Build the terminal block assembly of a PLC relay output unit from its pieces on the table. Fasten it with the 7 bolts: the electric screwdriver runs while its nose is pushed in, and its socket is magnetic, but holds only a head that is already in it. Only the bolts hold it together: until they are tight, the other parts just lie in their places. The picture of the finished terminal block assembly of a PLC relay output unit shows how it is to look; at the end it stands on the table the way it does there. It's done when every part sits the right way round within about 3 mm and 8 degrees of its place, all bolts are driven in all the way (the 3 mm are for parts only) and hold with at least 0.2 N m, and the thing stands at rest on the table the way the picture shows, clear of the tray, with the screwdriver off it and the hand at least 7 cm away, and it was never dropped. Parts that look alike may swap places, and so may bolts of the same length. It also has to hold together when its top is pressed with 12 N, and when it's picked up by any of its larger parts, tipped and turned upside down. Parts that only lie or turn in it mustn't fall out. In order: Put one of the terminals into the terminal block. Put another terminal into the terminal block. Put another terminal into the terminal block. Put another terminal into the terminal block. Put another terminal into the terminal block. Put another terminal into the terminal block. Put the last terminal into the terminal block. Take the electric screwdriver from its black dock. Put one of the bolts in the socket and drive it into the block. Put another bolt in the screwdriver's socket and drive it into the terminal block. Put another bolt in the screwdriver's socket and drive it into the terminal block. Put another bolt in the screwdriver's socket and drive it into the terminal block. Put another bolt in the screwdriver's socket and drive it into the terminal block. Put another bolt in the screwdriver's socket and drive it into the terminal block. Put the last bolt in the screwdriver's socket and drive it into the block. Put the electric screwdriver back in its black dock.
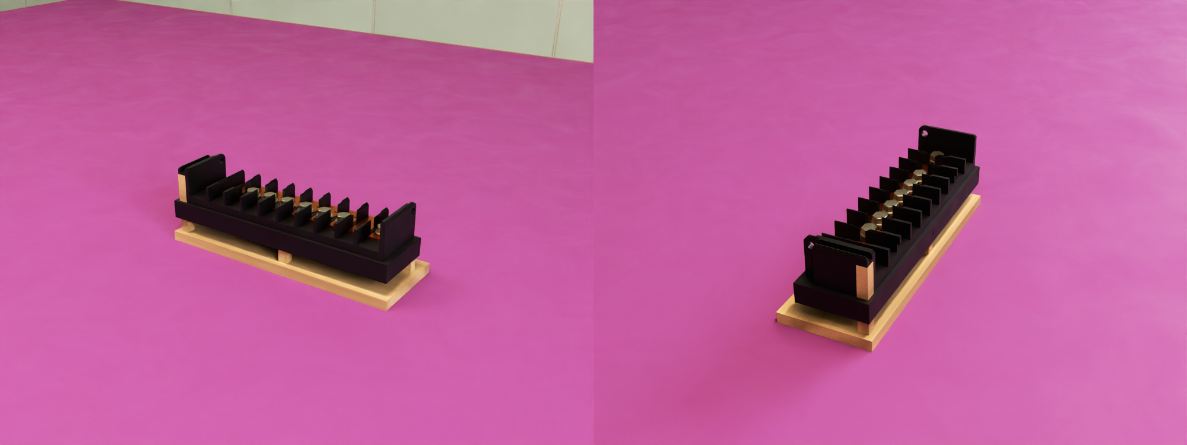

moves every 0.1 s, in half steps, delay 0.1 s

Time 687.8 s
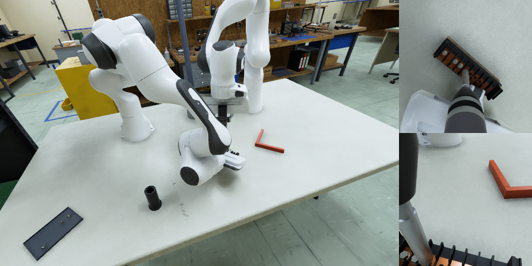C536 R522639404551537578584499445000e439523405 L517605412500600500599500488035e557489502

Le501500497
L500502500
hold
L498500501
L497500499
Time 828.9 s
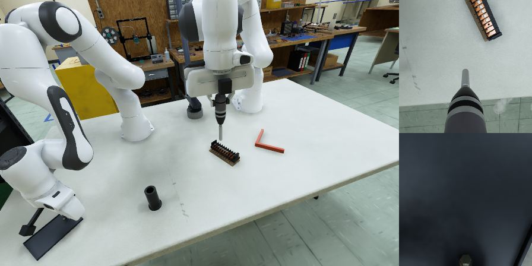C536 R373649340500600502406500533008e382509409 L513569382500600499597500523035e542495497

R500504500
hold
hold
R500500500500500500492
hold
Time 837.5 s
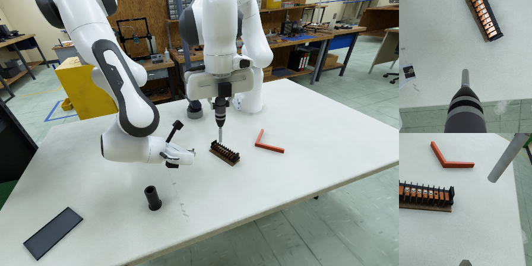C536 R491615375586541531545471415003e409499419 L513572382500600499597500523035e541496497

R565542521552524501500 L500512500
R564532519540518501500 L501510497
R561516519523512500500 L502510499
R554504516509506499500 L500510500
R546498514 L500510500
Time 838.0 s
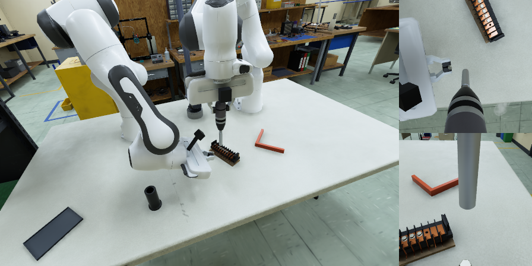C536 R508621380590531530532500405003e414507409 L513576382500600499597500523035e539496496

R533496512500500500500 L500508500
R516496507 L500504500
R503500501
hold
R500500500
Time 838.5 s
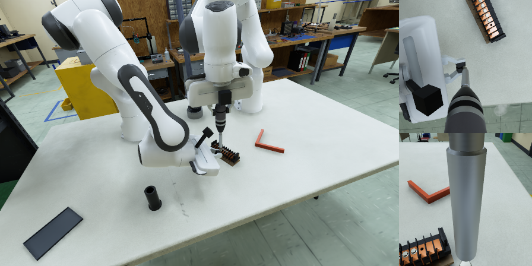C536 R512621382590531530532500405003e416507409 L513577382500600499597500523035e539497496

L500498500
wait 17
L500506500
L498514501
L498516501
L498512501
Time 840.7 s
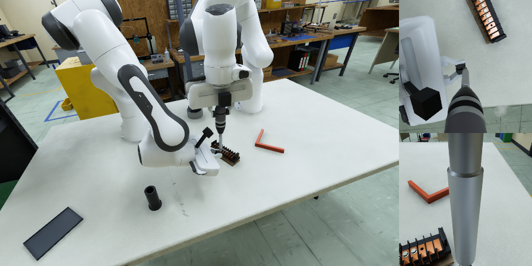C536 R512621382590531530532500405003e416507409 L512580382501600499597500523035e538497496

L500508500
L500504500e505500497
L500502500
L500500500
R500498500
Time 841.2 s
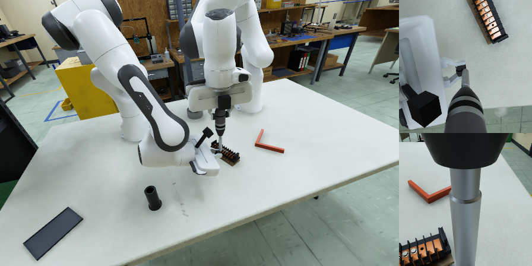C536 R512621382590531530532500405003e416507409 L512581382500600499597500523035e538497495

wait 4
L500500500500502500500
L499500498500508500500
L501500497500516500500
L502500499500522500500
L501500502500526500500
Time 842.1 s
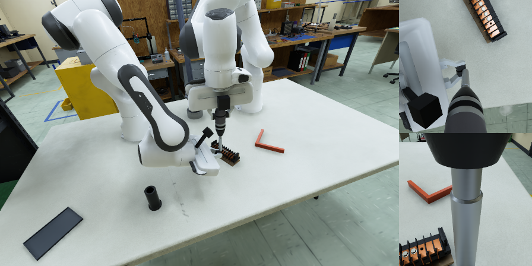C536 R512621382590531530532500405003e416507409 L513581382500600499600500510035e539497495

L499500503499530498500
L499500503499532498500
L498500501500534500500
L499500498500536500500
L499500498500538500500
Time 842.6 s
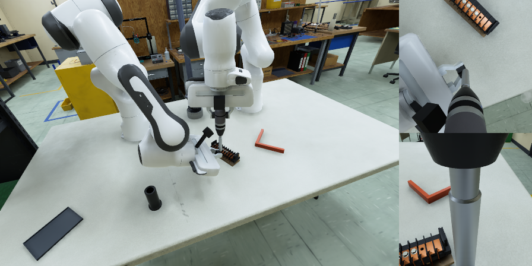C536 R512621382590531530532500405003e416507409 L512581382500600499598499481035e540497495

L502500499500540500500e513496494
L502500499500544500500
L502502499500546500500
L500502500500546500500
L500500500500548500500
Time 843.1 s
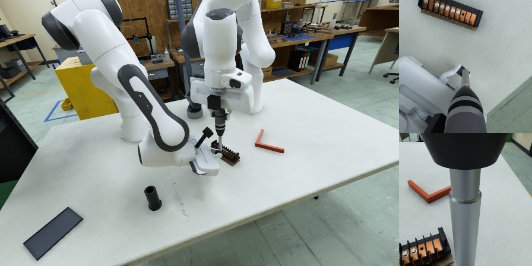C536 R512621382590531530532500405003e416507409 L512581382500600499582500443035e542496494

L500500500500550500500
L499498498498548501500
L500496500498546501500e514496496
L500496500500538500500
L499498498500512500500
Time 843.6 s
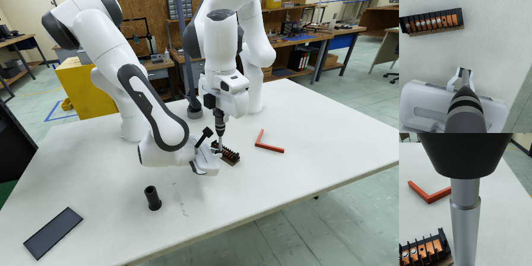C536 R512621382590531530532500405003e416507409 L512582382499600499550500413035e544496493

L499500498500490500500
L500500500498496501500
L500500500498510501500
L500500500500506500500
L498500501500494500500
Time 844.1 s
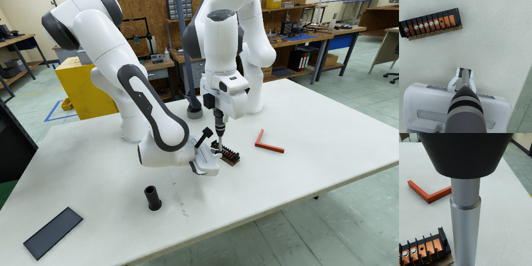C536 R512621382590531530532500405003e416507409 L512582382499600500549500413035e544496493

hold
hold
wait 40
R500500500500500500514
R500500500500500500510
hold
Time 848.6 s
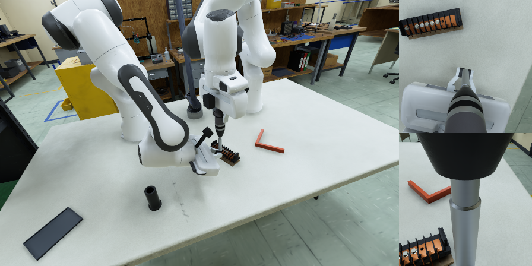C536 R512621382590531530532500405008e416507409 L512582382499600499552500414035e544496493

hold
hold
R493498497
R485496495
R481496493
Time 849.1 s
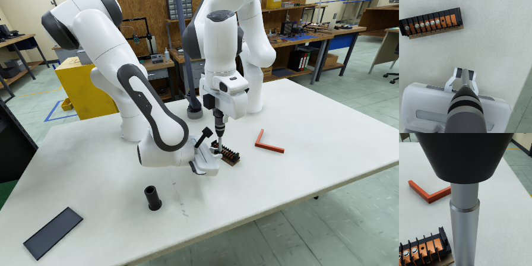C536 R511620381590531530532500405013e415507409 L512582382499600499552500414035e544496493

R482496494 L501498502
R490496495 L509508515
R496498498 L518520533
L528530553500506500500
R498500501500500500487 L535538568500514500500
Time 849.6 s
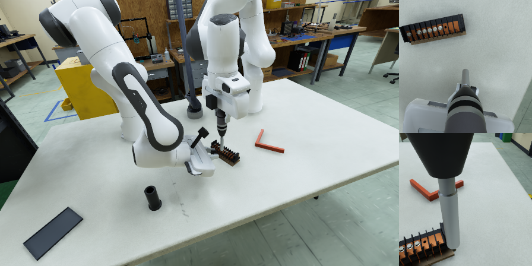C536 R508620380590531530532500405013e414506410 L516586389499600499550500414035e549493496

R487496501 L536542570500522500500
R473494505500498500500 L534538566502526499500
R487504529499494503500 L525528553502522499500
R515520559499492506500 L518518536502516499500
R533528581499490506500 L510508520
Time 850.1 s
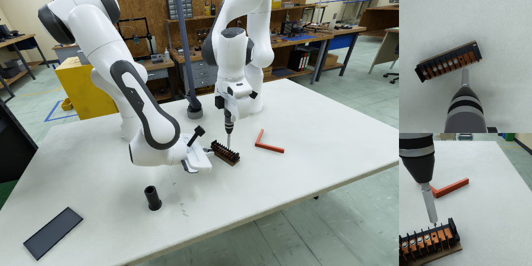C536 R508622389588534534536500407000e414504412 L524596404500600499532499405035e564488501

R534530582499488506500 L502502508
R533530581499488506500 L500498500501500502500
R533530581498490504500
R528530565498492504500
R519532547498494504500
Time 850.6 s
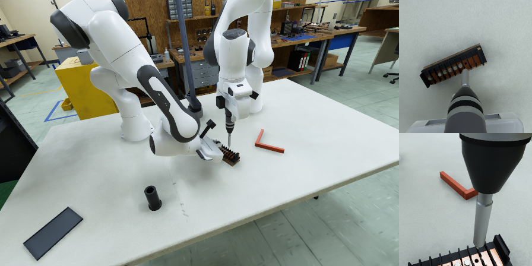C536 R515629407584537541544500410000e422508411 L524596405499600500531500405035e565488501

R510532524499496503500
R504532510
R500522500
hold
hold
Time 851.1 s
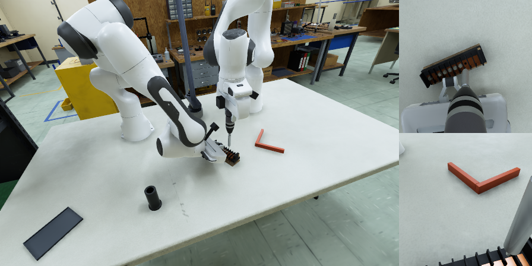C536 R517635410582538542545500411000e425512407 L524596405499600500531500405035e565488501

hold
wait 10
R500506500 L500504500
R500514500 L500510500
R500516500502500499500 L500516500
R500512500 L500514500
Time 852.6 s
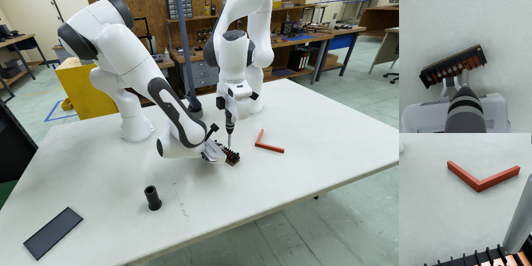C536 R517638410582538542545500411000e425514405 L524598405499600500531500405035e562488501

R498508501 L500514500
R500506500 L500512500
R500506500 L500510500
hold
hold
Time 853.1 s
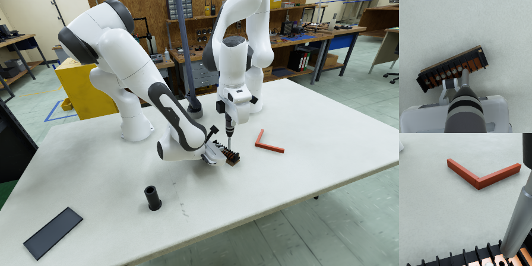C536 R517639410583537542546500411000e425515404 L524601405499600500531500405035e559489500

hold
hold
hold
hold
hold
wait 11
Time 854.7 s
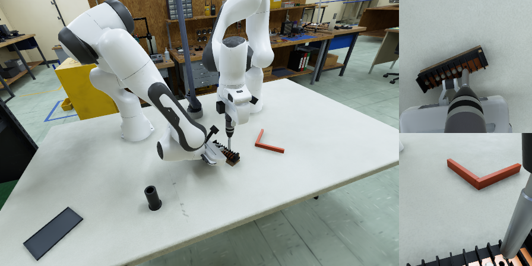C536 R517639410583537542546500411000e425515404 L524601405499600500531500405035e559489500

hold
hold
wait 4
L500502500
L500510500
L500514500
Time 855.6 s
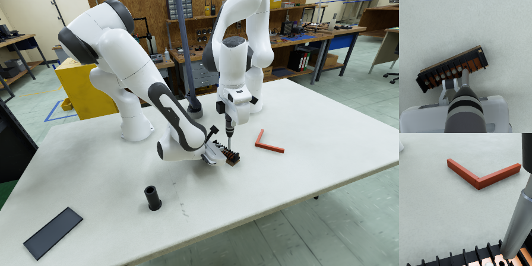C536 R517639410583537542546500411000e425515404 L524602405499600500532500405035e558489500

L502512499e494502494
L502508499
L500504500
L498502501
L500502500
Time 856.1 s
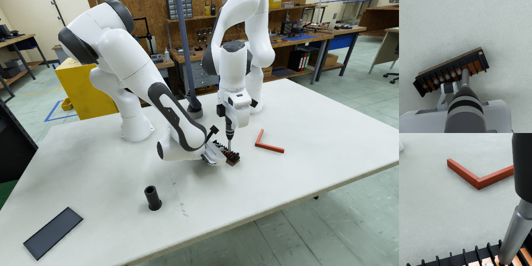C536 R517639410583537542546500411000e425515404 L524605405499600500531500405035e557490499

L502502499
L501502497
L500502500
hold
hold
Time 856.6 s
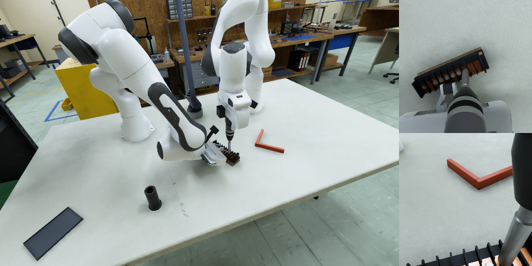C536 R517639410583537542546500411000e425515404 L524606405499600500531500405035e556490499

L498500501
hold
L499500498
hold
hold
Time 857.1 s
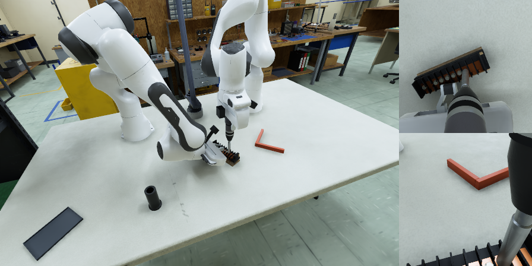C536 R517639410583537542546500411000e425515404 L524606404499600500531500405035e555490499

L501500502
hold
L500498500
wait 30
L500500500
L500502500
L500502500
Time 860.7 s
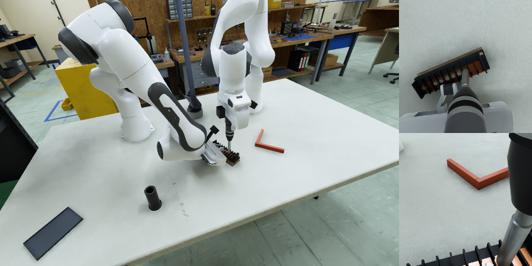C536 R517639410583537542546500411000e425515404 L524606405499600500531500405035e555490499

L500504500
hold
L500506500
L500508500
L501508502
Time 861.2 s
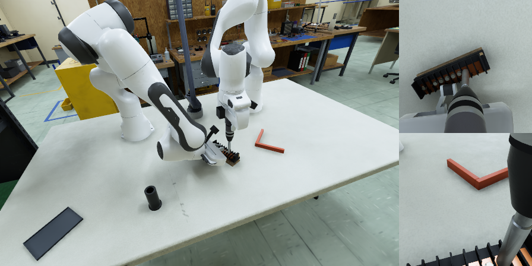C536 R517639410583537542546500411000e425515404 L524607404499600500531500405035e554491498

hold
L501506502
L500508500
hold
hold
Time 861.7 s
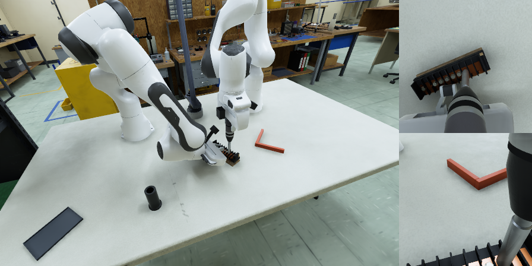C536 R517639410583537542546500411000e425515404 L524607404499600500531500405035e554491498

hold
hold
hold
hold
hold
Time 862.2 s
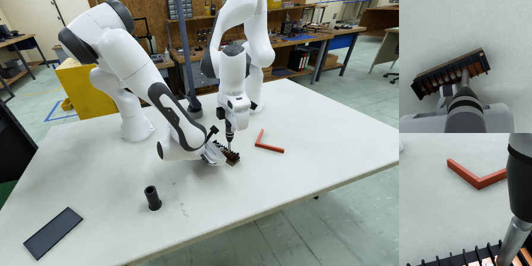C536 R517639410583537542546500411000e425515404 L524607404499600500531500405035e554491498

L501508502
hold
hold
hold
L500506500
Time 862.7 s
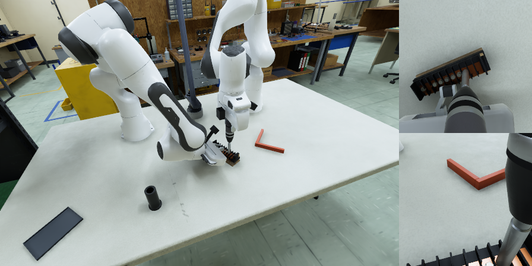C536 R517639410583537542546500411000e425515404 L524607404499600500531500405035e554491498

hold
hold
L501506502
hold
L501506502
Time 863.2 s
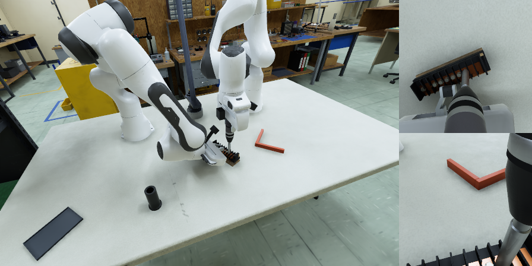C536 R517639410583537542546500411000e425515404 L524608404499600500531500405035e553491498

L500506500
hold
L500506500
hold
hold
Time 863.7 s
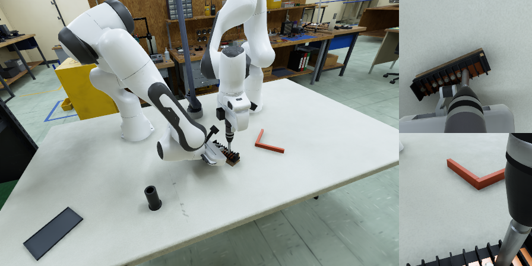C536 R517639410583537542546500411000e425515404 L524608404499600500532500405035e553491498

hold
hold
hold
hold
hold
L501506502
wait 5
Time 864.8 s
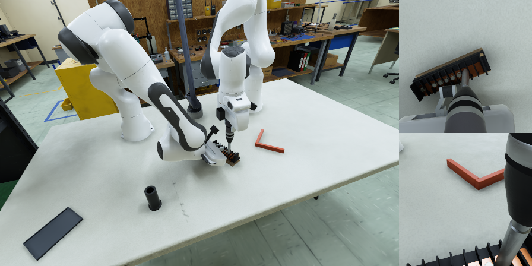C536 R517639410583537542546500411000e425515404 L524608404499600500531500405035e553491498

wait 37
L501498502
L501492502
L501490502
L500484500
L500480500
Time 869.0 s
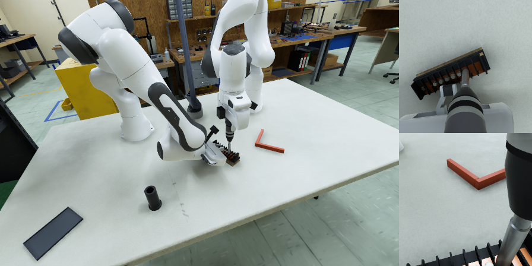C536 R517639410583537542546500411000e425515404 L524605405499600500531500405035e556490499

R500502500 L500480500
R498484501 L500484500
R494462499497500499540 L501484497
R480450491490494495540 L500484500
R461456482479488489540 L500482500
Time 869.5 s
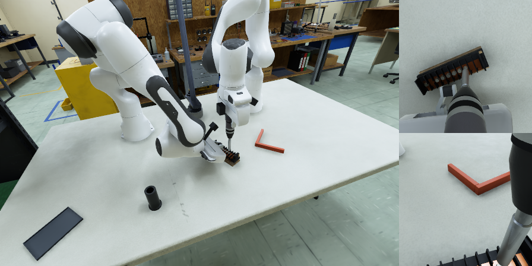C536 R515632410583537542547497412000e423509409 L524602405499600500531500405035e559489500

R437460471470480481540 L500482500
R419460460461474475540 L500480500
R413460455454472472534 L499478498
R420460458453470470500 L496476498
R426462461452470468500 L488480496500498500500
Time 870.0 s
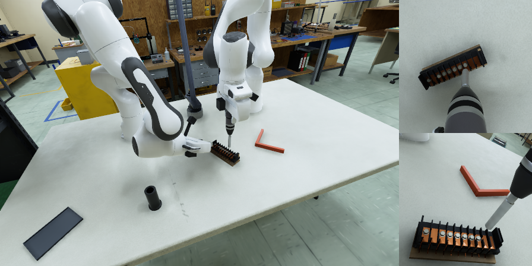C536 R495621400581536547559455433061e413499418 L524597404499600500531500405035e564488501

R436466464452470468500 L481486493500494500500
R445468468454470467500 L484494493500490500500
R453468470456470466500 L490496495500486500500
R462470472456470466500 L492496495500484500500
R468474475456470466500 L492496495500484500500
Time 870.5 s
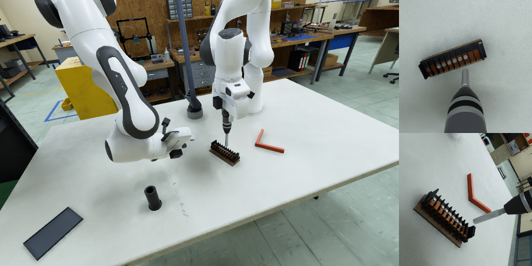C536 R481612391577534554549415482061e407496423 L520595403499600500543500410035e561489501

R475474478455472465500 L493498497500484500500
R479476478456472463500 L494498499500484500500
R486476481456472463500 L494498499500484500500
R490478483456474463500e485502495 L494496499500486500500
R495478484458474462500 L493496497500486500500
